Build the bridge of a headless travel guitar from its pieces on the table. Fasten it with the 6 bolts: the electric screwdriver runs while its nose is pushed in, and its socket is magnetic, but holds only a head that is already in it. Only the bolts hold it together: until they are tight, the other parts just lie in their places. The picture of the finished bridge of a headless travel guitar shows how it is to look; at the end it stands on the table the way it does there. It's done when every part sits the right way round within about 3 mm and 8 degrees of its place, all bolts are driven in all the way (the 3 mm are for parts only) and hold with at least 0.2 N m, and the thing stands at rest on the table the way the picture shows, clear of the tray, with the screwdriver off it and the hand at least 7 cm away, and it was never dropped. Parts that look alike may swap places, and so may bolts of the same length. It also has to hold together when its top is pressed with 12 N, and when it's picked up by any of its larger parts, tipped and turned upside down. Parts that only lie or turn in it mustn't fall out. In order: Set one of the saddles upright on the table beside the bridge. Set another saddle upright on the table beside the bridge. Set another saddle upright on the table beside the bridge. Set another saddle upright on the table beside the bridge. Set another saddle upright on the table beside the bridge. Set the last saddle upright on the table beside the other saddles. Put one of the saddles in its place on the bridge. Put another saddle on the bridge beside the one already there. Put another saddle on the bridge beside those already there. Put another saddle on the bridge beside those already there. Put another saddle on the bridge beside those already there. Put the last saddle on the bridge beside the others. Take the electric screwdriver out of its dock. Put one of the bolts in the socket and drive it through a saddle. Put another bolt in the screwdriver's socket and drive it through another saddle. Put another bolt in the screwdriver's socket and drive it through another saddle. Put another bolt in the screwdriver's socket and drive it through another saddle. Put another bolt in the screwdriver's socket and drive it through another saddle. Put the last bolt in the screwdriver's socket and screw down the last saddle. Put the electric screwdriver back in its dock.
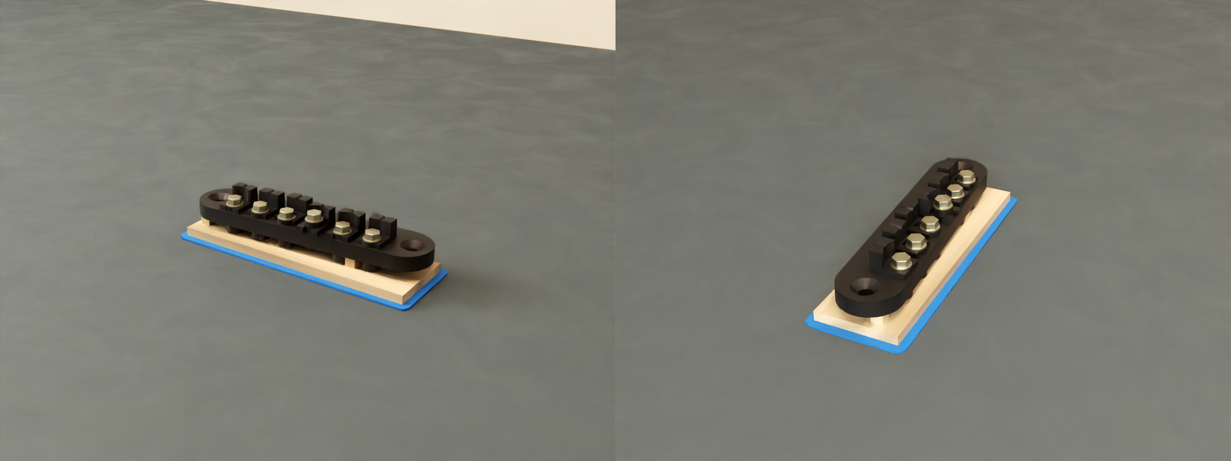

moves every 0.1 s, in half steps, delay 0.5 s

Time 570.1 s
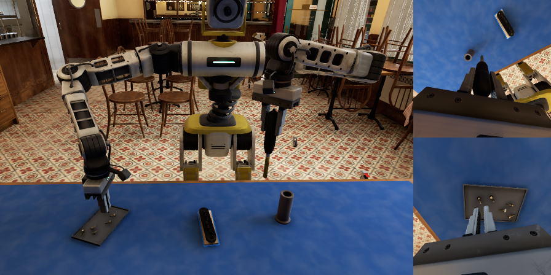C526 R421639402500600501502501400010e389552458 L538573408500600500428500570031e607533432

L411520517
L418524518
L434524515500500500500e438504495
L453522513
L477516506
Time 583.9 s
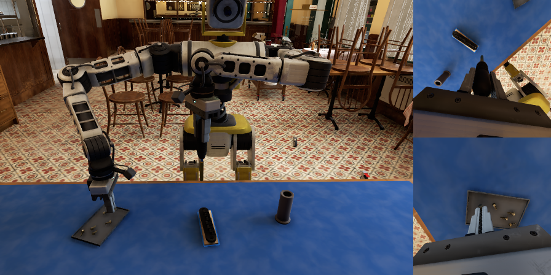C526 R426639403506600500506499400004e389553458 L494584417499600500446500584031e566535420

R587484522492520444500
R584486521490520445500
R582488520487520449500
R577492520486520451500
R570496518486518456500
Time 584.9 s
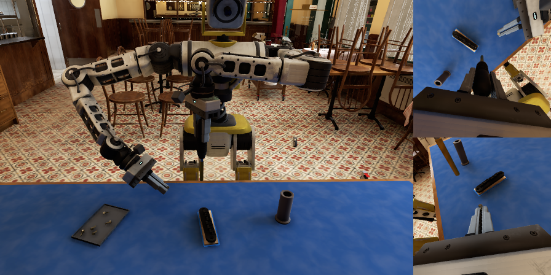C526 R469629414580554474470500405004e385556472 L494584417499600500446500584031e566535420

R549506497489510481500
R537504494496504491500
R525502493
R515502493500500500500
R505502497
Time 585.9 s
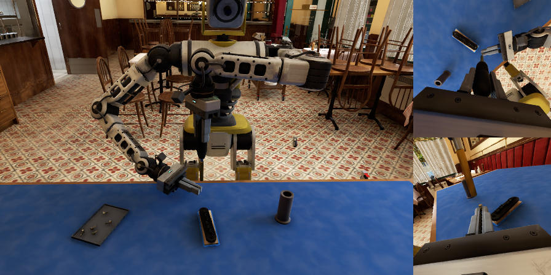C526 R493630416588513454453501412004e399587484 L494584417499600500446500584031e566535420

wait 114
L500500500
L497506499
L492512497
L491516495
L492516497
L495512498
R500498500 L497508499
L500506500
L502506499
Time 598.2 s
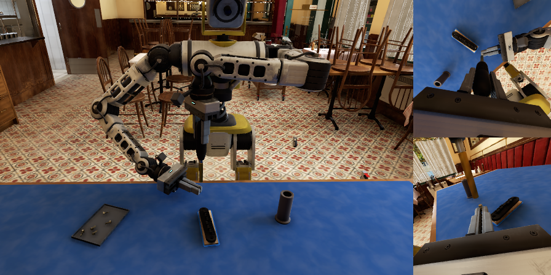C526 R494630416588513454454501411004e399587484 L493585416500600500446500584031e565536420

L502504499
L501504502
L501506502
L500508500
R502496499499500498509 L500508500
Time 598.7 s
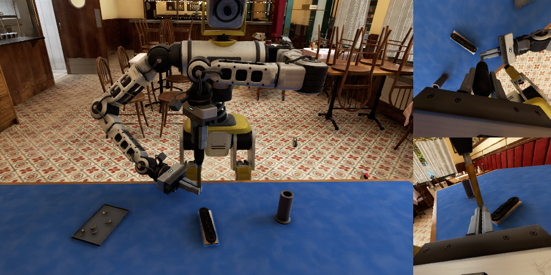C526 R494630416588513454454501411004e399587484 L492589416499600500446500584031e564538420

L500506500
L500508500
L500508500
L500508500
hold
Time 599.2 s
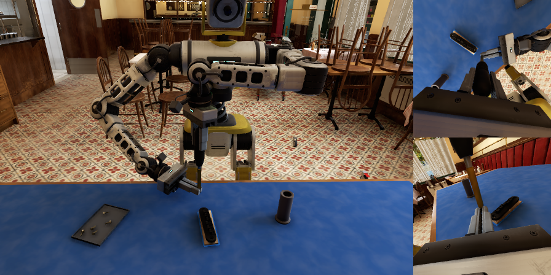C526 R493631416588514454453501412004e399587484 L492590416499600500446500584031e564538420

hold
hold
hold
hold
hold
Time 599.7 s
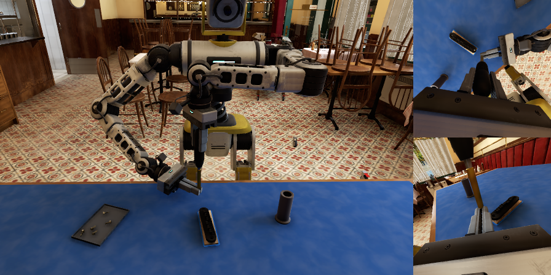C526 R494631416588514454453501412004e399587484 L492591416499600500446499584031e564539420

hold
hold
hold
hold
hold
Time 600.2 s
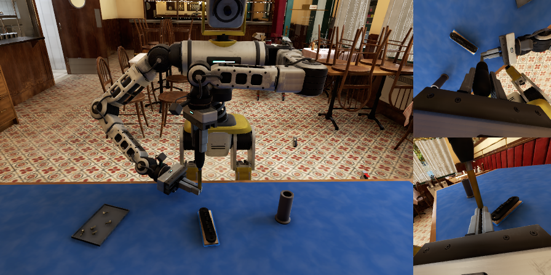C526 R494630416588513454453501411004e399587484 L492591416500600500446500584031e564539420

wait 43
R500498500499500498514
R500498500499500498505
hold
R498504501501500502497
hold
L500494500
R500502500500500500496 L500492500
L504490498
R500500500500500500497 L506488495
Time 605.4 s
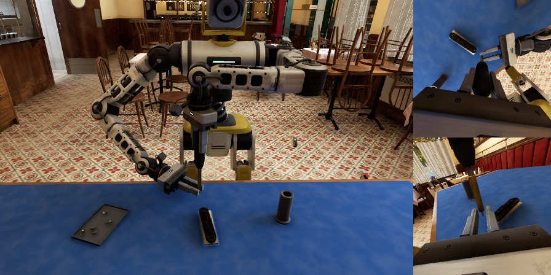C526 R494630416588512454454501411018e399587484 L492592416500600500446500584031e564540420

L512492488
R500500500500500500497 L517498479
R498502501501500502500 L519508465
R497506499503500505503 L519518454
R496510495505500511500 L515524456
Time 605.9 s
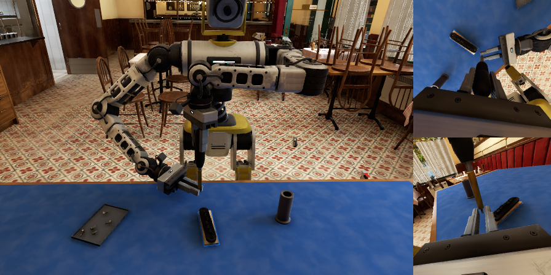C526 R494630416588512454454501411011e399587484 L493591416499600500446500584031e565539420

R495514494507500515500 L512524464
R491518495510500517500 L508524479
R490518492511500519500 L505522491
R489518490510500522500 L502518499
R490516492509500520500 L500512500
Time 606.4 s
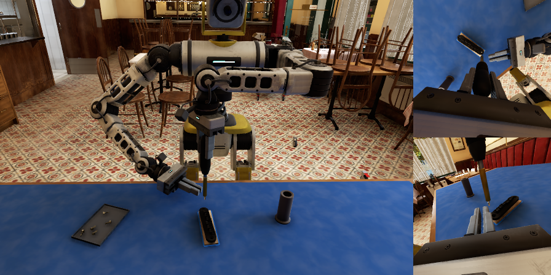C526 R493631416588516454454501411007e399587483 L497593407500600500446500584031e568540420

R490516493510500517500
R490516493510500517500
R491512495507500515500
R495508498504500509500
R497504499
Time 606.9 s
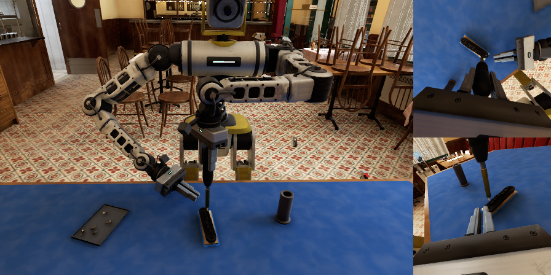C526 R491636414583534456453500411007e396581476 L499599403500600500446500584031e569543420

R497502499
hold
R500500500
hold
hold
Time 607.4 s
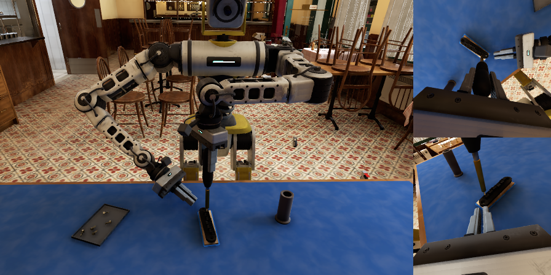C526 R489639412578547459453500412007e394575468 L499599403499600500446500584031e569544420

hold
hold
hold
hold
hold
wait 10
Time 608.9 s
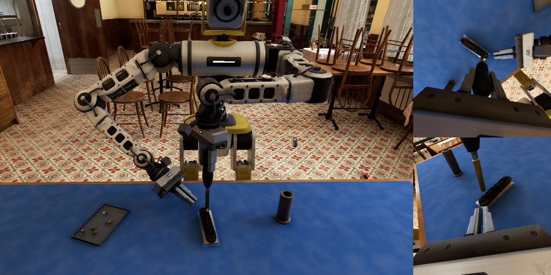C526 R489639412578547459453500412007e394575468 L499599403499600500446500584031e569544420

hold
hold
hold
hold
hold
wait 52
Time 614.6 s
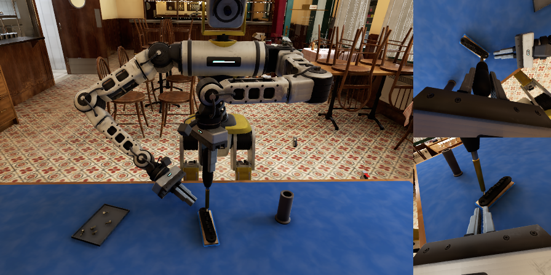C526 R489639412578547459453500412007e394575468 L499599403499600500446500584031e569544420

hold
hold
hold
hold
hold
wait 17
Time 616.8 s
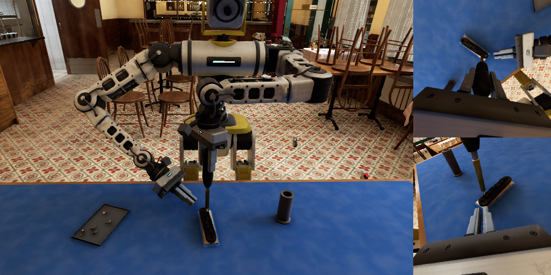C526 R489639412578547459453500412007e394575468 L499599403499600500446500584031e569544420

hold
hold
hold
hold
hold
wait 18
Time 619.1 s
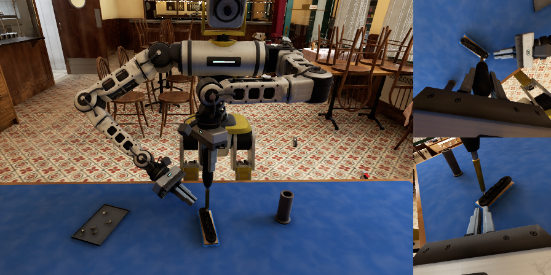C526 R489639412578547459453500412007e394575468 L499599403499600500446500584031e569544420

hold
hold
hold
hold
hold
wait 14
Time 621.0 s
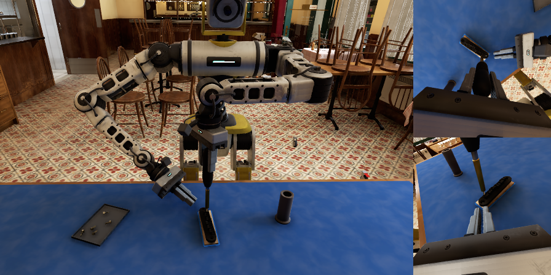C526 R489639412578547459453500412007e394575468 L499599403499600500446500584031e569544420

hold
hold
hold
hold
hold
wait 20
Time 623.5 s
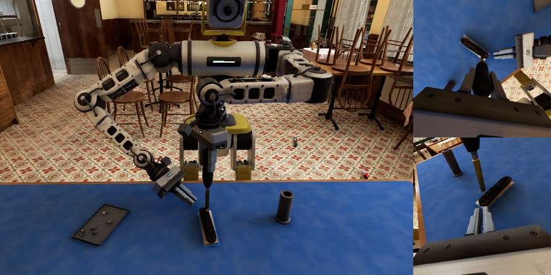C526 R489639412578547459453500412007e394575468 L499599403499600500446500584031e569544420

L500500500
L500502500
L500504500
L500504500
hold
L500502500
L500502500
L500504500
L500498500
hold
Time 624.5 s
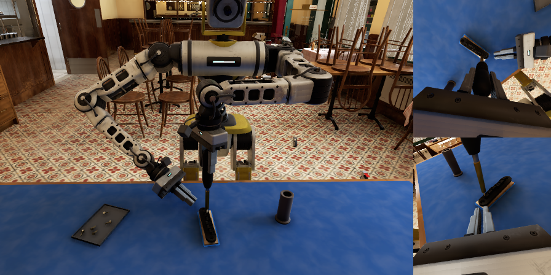C526 R489639412578547459453500412007e394575468 L499600403499600500446500584031e569544420

hold
hold
hold
hold
hold
hold
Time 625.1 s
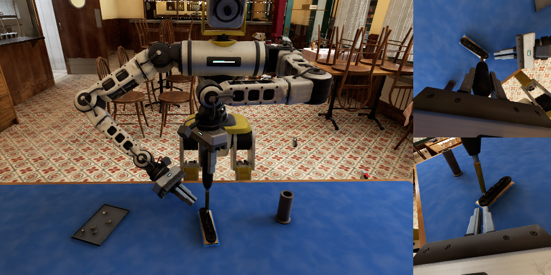C526 R489639412578547459453500412007e394575468 L498601403500600500446500584031e569545420

hold
hold
hold
hold
hold
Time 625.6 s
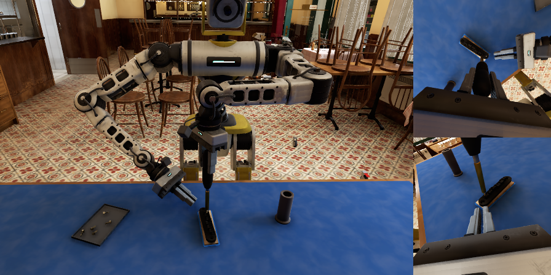C526 R489639412578547459453500412007e394575468 L498601403499600500446500584031e569545420

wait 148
L500496500
hold
L499496503
hold
hold
L501498502
hold
hold
hold
hold
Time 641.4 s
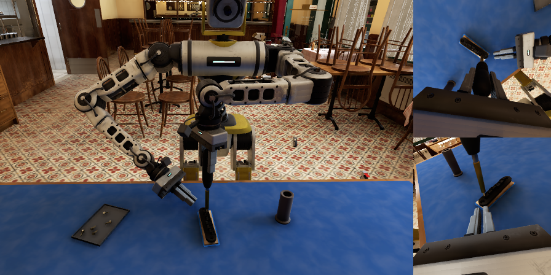C526 R489639412578547459453500412007e394575468 L498600403499600500446500584031e569544420

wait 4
L500500500
L500502500
L500502500
L500502500
hold
L500498500
hold
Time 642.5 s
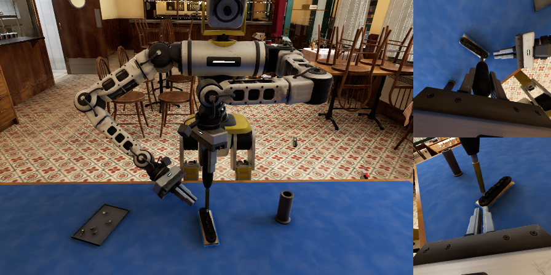C526 R489639412578547459453500412007e394575468 L498600403499600500446500584031e569544420

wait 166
L500496500
hold
hold
hold
hold
L501498497
hold
L500498500
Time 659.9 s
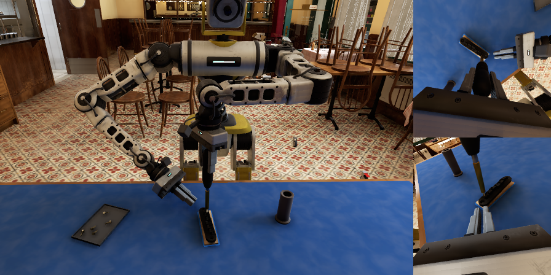C526 R489639412578547459453500412007e394575468 L498600403499600500446500584031e569544420

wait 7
L500500500
L500502500
L500504500
L500504500
hold
L500502500
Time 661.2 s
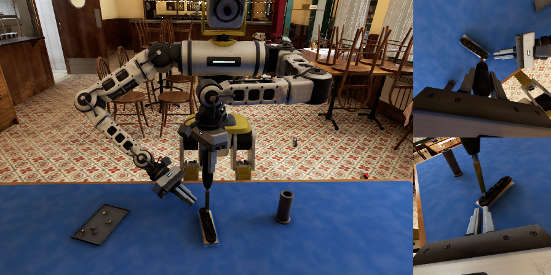C526 R489639412578547459453500412007e394575468 L499600403499600500446500584031e569544420

L502502499
L502504499
hold
L500502500
L500502500
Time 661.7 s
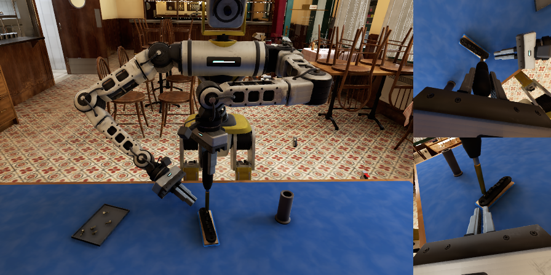C526 R489639412578547459453500412007e394575468 L498601403499600500446500584031e569545420

L498502501
L500498500
hold
hold
hold
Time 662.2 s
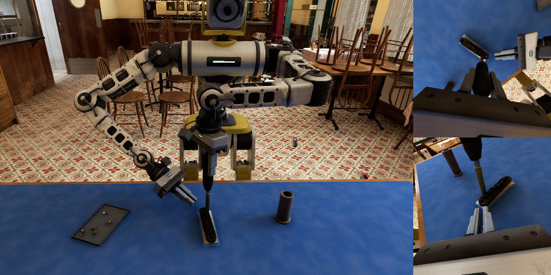C526 R489639412578547459453500412007e394575468 L499603403499600500446500584031e569546420

hold
hold
hold
hold
hold
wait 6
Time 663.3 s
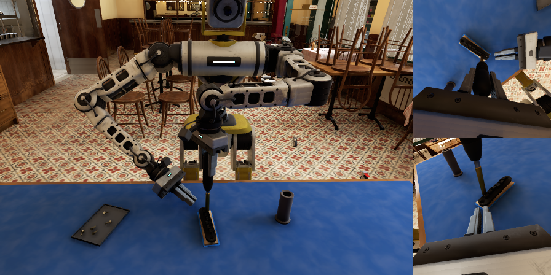C526 R489639412578547459453500412007e394575468 L499603403499600500446500584031e569546420

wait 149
L500496500
L501494502
L499496503
hold
hold
L501498502
hold
hold
hold
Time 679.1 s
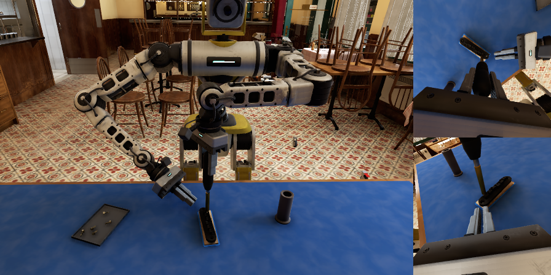C526 R489639412578547459453500412007e394575468 L499602403499600500446500584031e569545420

hold
hold
hold
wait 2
L500500500
hold
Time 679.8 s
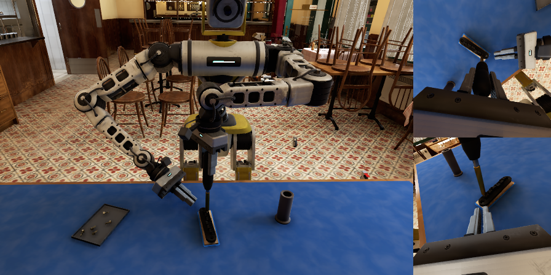C526 R489639412578547459453500412007e394575468 L499602403499600500446500584031e569546420

L500502500
hold
L498502501
L500498500
hold
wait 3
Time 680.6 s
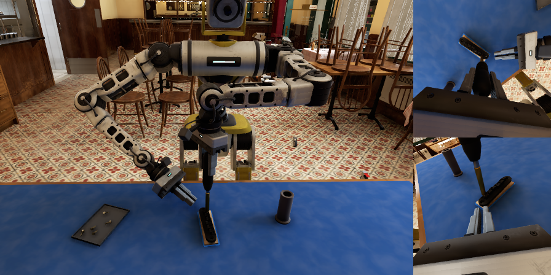C526 R489639412578547459453500412007e394575468 L499603403499600500446500584031e569546420

hold
hold
hold
hold
hold
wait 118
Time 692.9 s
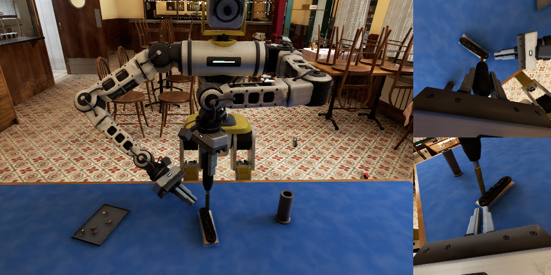C526 R489639412578547459453500412007e394575468 L499603403499600500446500584031e569546420

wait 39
L498496501
hold
hold
hold
hold
L500496500
hold
hold
hold
hold
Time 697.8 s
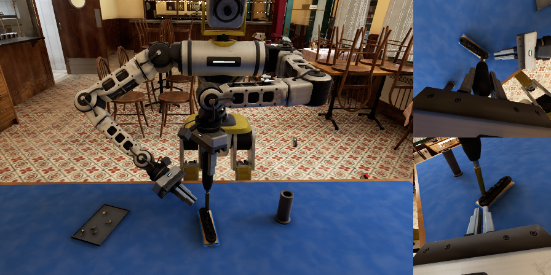C526 R489639412578547459453500412007e394575468 L498602403500600500446500584031e569546420

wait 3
L500500500
hold
L500502500
hold
L502502499
hold
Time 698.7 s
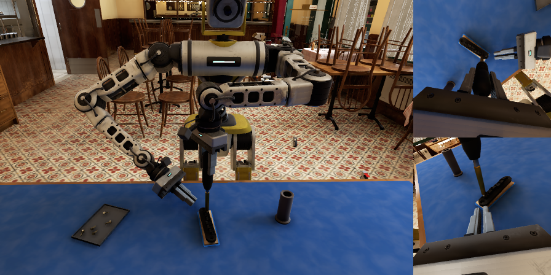C526 R489639412578547459453500412007e394575468 L498602403500600500446500584031e569546420

L500502500
L500504500
L500498500
hold
hold
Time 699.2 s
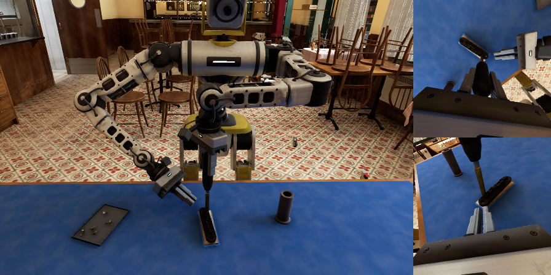C526 R489639412578547459453500412007e394575468 L499603403499600500446500584031e569546420

hold
hold
hold
hold
hold
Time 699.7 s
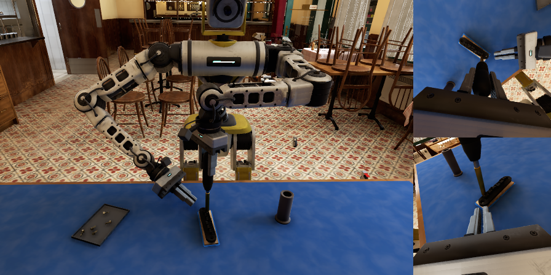C526 R489639412578547459453500412007e394575468 L499603403499600500446500584031e569546420

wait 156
L500496500
hold
hold
hold
hold
hold
hold
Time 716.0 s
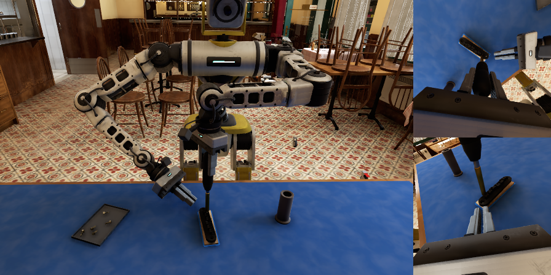C526 R489639412578547459453500412007e394575468 L499603403499600500446500584031e569546420

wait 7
L502500499
hold
L500500500
L500500500
L500502500
hold
L500498500
hold
hold
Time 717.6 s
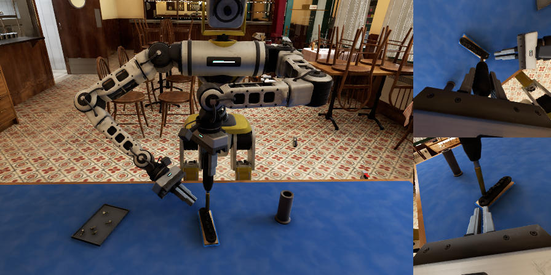C526 R489639412578547459453500412007e394575468 L499603403499600500446500584031e569546420

hold
hold
hold
hold
hold
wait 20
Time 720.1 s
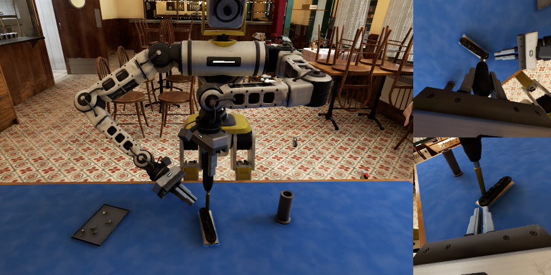C526 R489639412578547459453500412007e394575468 L499603403499600500446500584031e569546420

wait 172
R500500500500500500497
R504496498 L500502500
R507494497 L500506500
R513492494 L500508500
R517494490 L500512500
R523496487
R525498488
R524500489 L500508500
R519500489
